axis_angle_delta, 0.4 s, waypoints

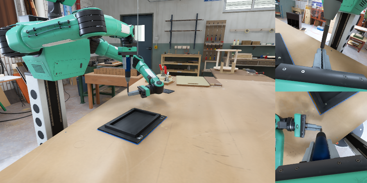R 405 199 257, 0 0 -100, -42 -91 0, 34. L 412 207 80, -70 -70 -13, -71 71 1, 2. Base. Camera 913 -687 391, -43 86 -28, 90 44 0

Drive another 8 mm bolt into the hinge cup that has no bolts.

right position: 0.0 -0.1 -0.8; gripper: 0.0
left position: 0.0 0.0 0.2; rotation: -0.92 0.40 -0.02 0.4; gripper: 0.1
base: 0.0 0.0 0.0
